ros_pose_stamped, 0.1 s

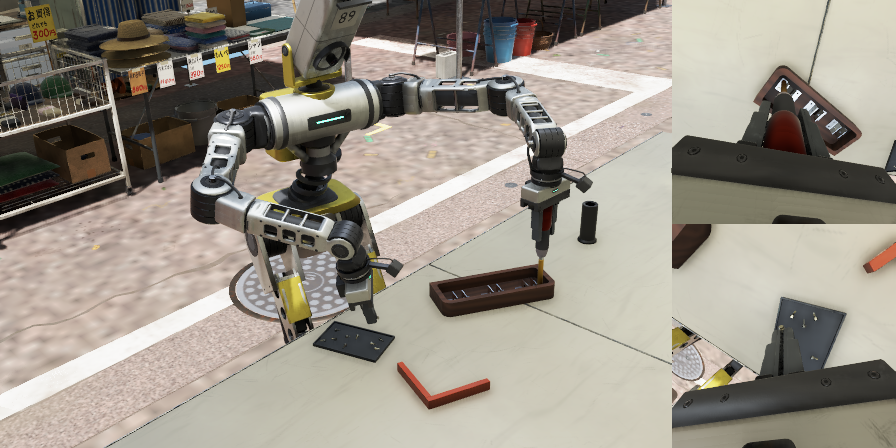R 504 -139 63, -5 27 -96, 83 -52 -19, 2. L 559 278 160, 0 0 -100, 17 -99 0, 35. Base. Camera 1668 -807 930, -80 41 -43, 48 87 -6
right_pose: {position: {x: 0.5036, y: -0.1385, z: 0.0627}, orientation: {x: -0.870, y: -0.473, z: -0.042, w: 0.132}}
right_gripper: {position: 0.0022}
left_pose: {position: {x: 0.5592, y: 0.2775, z: 0.1595}, orientation: {x: -0.997, y: -0.083, z: 0.000, w: 0.002}}
left_gripper: {position: 0.0346}
base: {forward: 0.0000, left: 0.0000, turn_left: 0.000}

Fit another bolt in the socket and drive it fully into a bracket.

right_pose: {position: {x: 0.4963, y: -0.1060, z: 0.0765}, orientation: {x: -0.783, y: -0.573, z: -0.098, w: 0.221}}
right_gripper: {position: 0.0044}
left_pose: {position: {x: 0.5592, y: 0.2778, z: 0.1529}, orientation: {x: -0.997, y: -0.082, z: 0.000, w: 0.002}}
left_gripper: {position: 0.0246}
